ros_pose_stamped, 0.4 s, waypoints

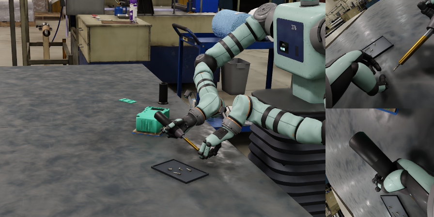R 549 49 73, 84 52 14, 29 -22 -93, 0, tips 13 44 100, 19 42 105, 4 30 101. L 439 166 9, 17 -22 -96, -86 -51 -3, 5, tips 15 -26 90, 15 -52 91, 5 -37 62. Base. Camera 919 1482 566, -24 -93 -27, -97 24 3
right_pose: {position: {x: 0.5488, y: 0.0493, z: 0.0725}, orientation: {x: -0.618, y: 0.216, z: -0.479, w: 0.585}}
right_gripper: {position: 0.0000}
right_thumb: {thumb_x: 0.0129, thumb_y: 0.0442, thumb_z: 0.0995}
right_index: {index_x: 0.0194, index_y: 0.0421, index_z: 0.1045}
right_middle: {middle_x: 0.0040, middle_y: 0.0304, middle_z: 0.1010}
left_pose: {position: {x: 0.4388, y: 0.1661, z: 0.0090}, orientation: {x: 0.860, y: -0.491, z: 0.128, w: 0.055}}
left_gripper: {position: 0.0052}
left_thumb: {thumb_x: 0.0147, thumb_y: -0.0264, thumb_z: 0.0904}
left_index: {index_x: 0.0153, index_y: -0.0517, index_z: 0.0910}
left_middle: {middle_x: 0.0054, middle_y: -0.0368, middle_z: 0.0622}
base: {forward: 0.0000, left: 0.0000, turn_left: 0.000}

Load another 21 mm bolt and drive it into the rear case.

right_pose: {position: {x: 0.5424, y: -0.0288, z: 0.1318}, orientation: {x: -0.650, y: 0.081, z: -0.549, w: 0.519}}
right_thumb: {thumb_x: 0.0138, thumb_y: 0.0415, thumb_z: 0.1014}
right_index: {index_x: 0.0188, index_y: 0.0377, index_z: 0.1030}
right_middle: {middle_x: 0.0041, middle_y: 0.0328, middle_z: 0.1022}
left_pose: {position: {x: 0.4426, y: 0.1399, z: 0.0265}, orientation: {x: 0.840, y: -0.520, z: 0.142, w: 0.063}}
left_gripper: {position: 0.0050}
left_thumb: {thumb_x: 0.0148, thumb_y: -0.0265, thumb_z: 0.0904}
left_index: {index_x: 0.0154, index_y: -0.0516, index_z: 0.0907}
left_middle: {middle_x: 0.0055, middle_y: -0.0369, middle_z: 0.0617}
base: {forward: 0.0000, left: 0.0001, turn_left: 0.000}
